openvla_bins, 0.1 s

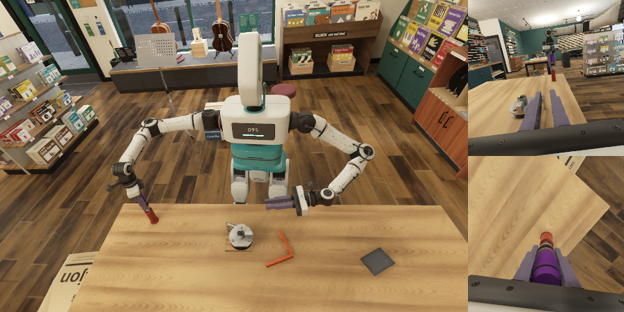R -451 245 1115, 10 73 67, -42 -58 70, 37. L 153 219 1001, -98 16 15, 0 -69 72, 19. Base. Camera 1038, -10 -73 -67

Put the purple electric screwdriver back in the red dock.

128 128 128 128 128 128 54 128 128 128 128 128 128 39 128 128 128
